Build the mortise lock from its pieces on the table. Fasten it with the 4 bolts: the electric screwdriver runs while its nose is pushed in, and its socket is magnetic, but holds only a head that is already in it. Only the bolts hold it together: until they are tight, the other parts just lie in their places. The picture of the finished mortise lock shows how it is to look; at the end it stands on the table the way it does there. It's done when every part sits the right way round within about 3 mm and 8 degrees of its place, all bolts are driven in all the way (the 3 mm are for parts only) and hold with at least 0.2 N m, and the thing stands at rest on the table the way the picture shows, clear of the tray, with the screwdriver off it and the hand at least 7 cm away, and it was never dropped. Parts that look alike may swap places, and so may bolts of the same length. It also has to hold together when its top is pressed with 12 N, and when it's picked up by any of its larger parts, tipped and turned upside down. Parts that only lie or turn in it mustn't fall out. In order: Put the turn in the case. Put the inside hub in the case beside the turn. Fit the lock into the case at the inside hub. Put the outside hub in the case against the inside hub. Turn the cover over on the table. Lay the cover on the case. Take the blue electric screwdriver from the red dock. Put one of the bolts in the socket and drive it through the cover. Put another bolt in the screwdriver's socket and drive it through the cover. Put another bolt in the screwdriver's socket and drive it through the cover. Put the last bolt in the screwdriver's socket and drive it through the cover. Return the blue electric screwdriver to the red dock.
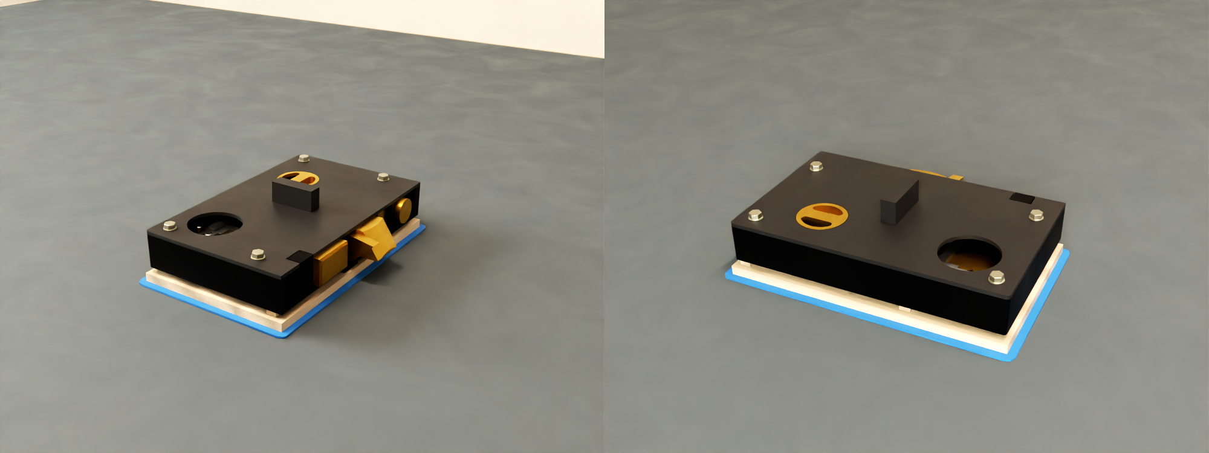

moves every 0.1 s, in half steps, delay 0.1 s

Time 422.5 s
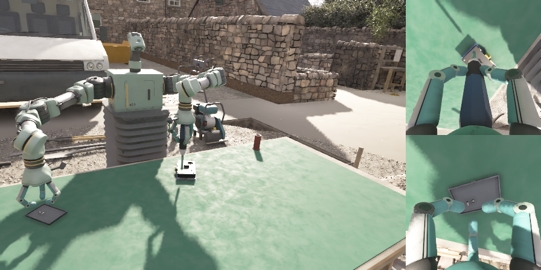C520 R365647453501600500541500409036t500474633i522513632m477513633e332584516 L484612531500600500402500519025t500522644i516489644m480491645e518547593

L501506504
L501504504
L501504504
L501502504
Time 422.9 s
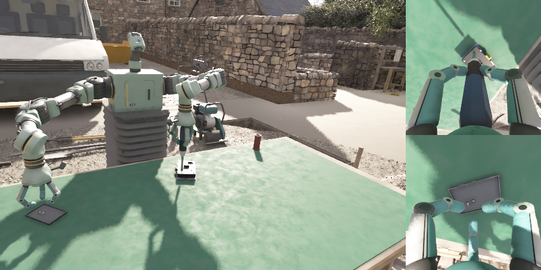C520 R365647453501600500541500409036t500474633i522513632m477513633e332584516 L484614531500600500402500519025t500522644i516489644m480491645e518548593

L501502504
L501502504
hold
L501500504
